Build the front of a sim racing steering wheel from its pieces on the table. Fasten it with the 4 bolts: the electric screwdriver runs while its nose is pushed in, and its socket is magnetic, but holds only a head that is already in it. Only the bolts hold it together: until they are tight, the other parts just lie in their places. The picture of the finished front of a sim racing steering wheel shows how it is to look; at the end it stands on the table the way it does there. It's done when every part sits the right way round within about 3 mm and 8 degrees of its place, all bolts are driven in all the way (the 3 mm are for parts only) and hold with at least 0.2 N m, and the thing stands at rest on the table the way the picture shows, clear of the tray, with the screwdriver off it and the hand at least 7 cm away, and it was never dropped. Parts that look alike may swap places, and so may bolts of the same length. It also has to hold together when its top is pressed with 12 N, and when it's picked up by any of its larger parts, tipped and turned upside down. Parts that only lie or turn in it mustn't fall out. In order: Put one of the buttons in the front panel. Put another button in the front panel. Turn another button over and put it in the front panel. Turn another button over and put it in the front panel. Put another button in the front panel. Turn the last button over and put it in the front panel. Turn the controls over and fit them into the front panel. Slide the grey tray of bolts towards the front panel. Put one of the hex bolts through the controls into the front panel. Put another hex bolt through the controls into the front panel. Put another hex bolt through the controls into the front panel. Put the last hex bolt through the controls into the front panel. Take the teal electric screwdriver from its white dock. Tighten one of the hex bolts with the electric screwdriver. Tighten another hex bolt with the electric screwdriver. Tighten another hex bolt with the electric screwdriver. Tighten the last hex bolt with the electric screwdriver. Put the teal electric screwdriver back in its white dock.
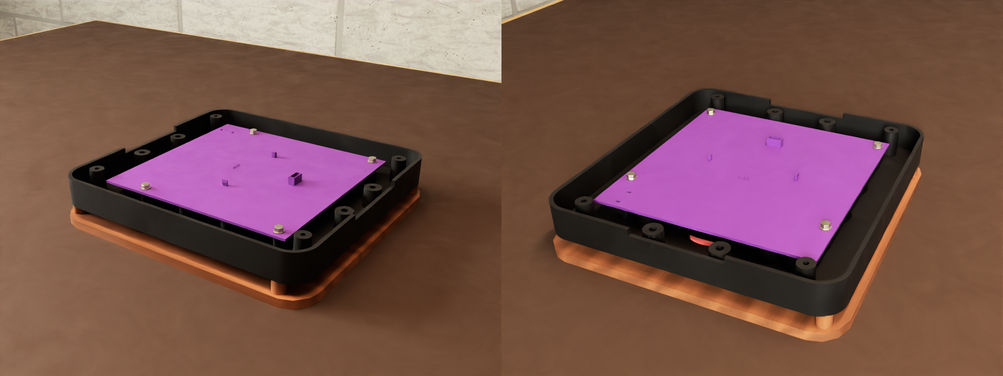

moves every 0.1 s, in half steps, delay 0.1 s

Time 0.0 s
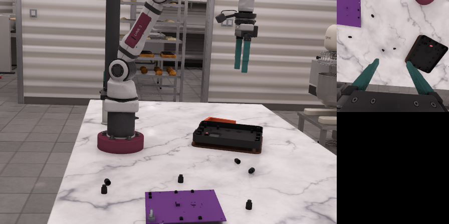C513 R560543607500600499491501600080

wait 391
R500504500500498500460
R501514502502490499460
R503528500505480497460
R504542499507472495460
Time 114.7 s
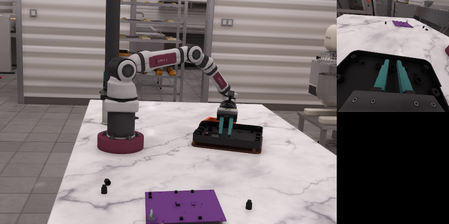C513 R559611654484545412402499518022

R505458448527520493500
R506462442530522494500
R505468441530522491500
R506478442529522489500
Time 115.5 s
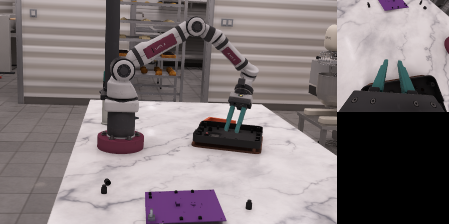C513 R561601631471578445411499546027

R507500441527522483500
R506500439526522482500
R507500437525522480500
R509500437523520481500
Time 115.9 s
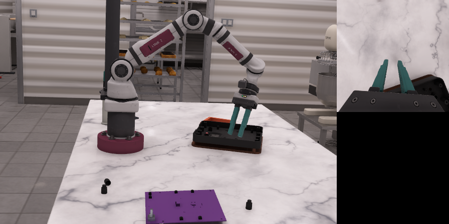C513 R562601618474590466419499559027

R511498436523520481500
R510498434522520479500
R508500431521522478500
R507498427520522476500
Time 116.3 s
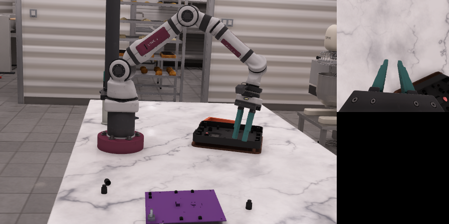C513 R564601604484598486429499570027

R506498422520522473500
R506498422519522475500
R505498421519522475500
R505500421516520474500
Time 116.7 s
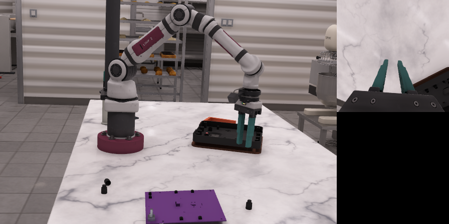C513 R565601588501600502441499581027

R504500419515522472500
R503502417515522472500
R501502414514522471500
R497502409511522470500
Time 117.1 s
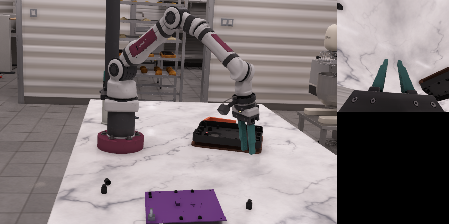C513 R565601571521597513454498589027

R494502409511522470500
R492506405511522470500
R491512401508524470500
R489520400507524468500
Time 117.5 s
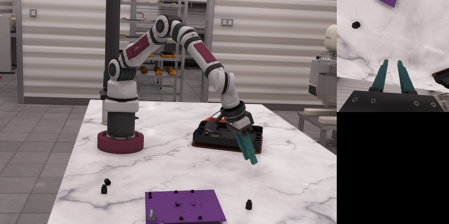C513 R564602552543589516468499595027

R486528404505522469500
R485534406504520470500
R484540408502520472500
R486542422502518474500
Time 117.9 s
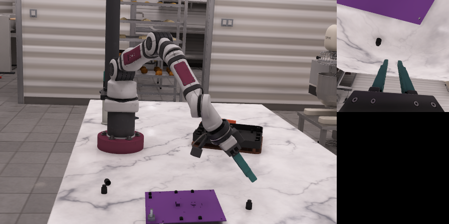C513 R561608532563577511483499599027

R489542439501514480500
R494534463
R497524485499504496500
R500512497
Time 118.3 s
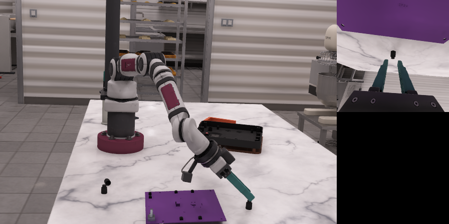C513 R558615521572569507490500600027

hold
hold
hold
hold
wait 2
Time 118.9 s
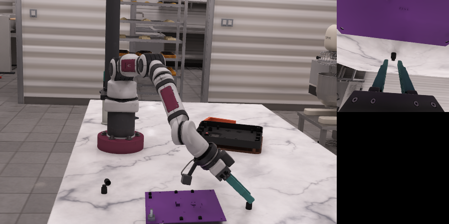C513 R558616521573569506491500600027

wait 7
R500504500
R500512500501500502500
R500520500
R501522502
R500520500
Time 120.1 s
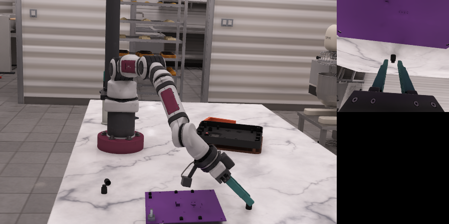C513 R558618521572569507491499600027

R500514500
R500508500498500501483
hold
hold
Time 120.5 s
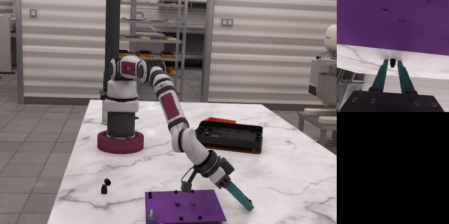C513 R558621521572569507491500600027

hold
hold
hold
R500500500500500500494
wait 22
R500492500
R500480500
